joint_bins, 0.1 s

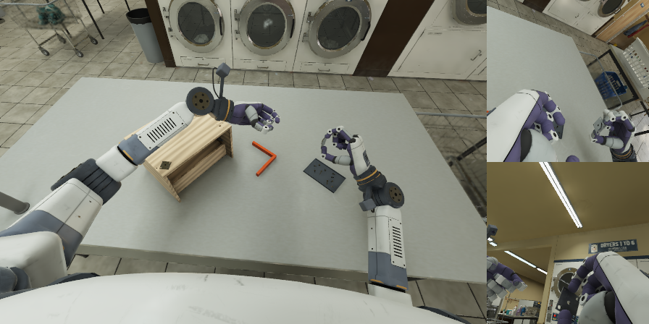R joints -2 12 12 100 123 -51 -72, 529 -190 279, 54 82 -20, 41 -4 91, 13, tips 17 27 107, 18 66 107, 6 44 67, -10 41 59, -22 41 54. L joints 49 28 -52 92 98 -50 50, 537 -54 317, -48 -84 -24, -86 40 32, 26, tips 16 -19 107, 16 -75 107, 6 -43 74, -10 -40 66, -21 -39 59. Torso joints 771. Base. Camera 123 7 713, 58 5 -81, 9 -100 0

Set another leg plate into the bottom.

128 120 125 130 134 130 120 27 128 128 128 128 128 128 128 128 128 128 128 128 128 128 128 127 122 127 124 129 132 130 69 128 128 128 128 128 128 128 128 128 128 128 128 128 128 128 128 128 128 128
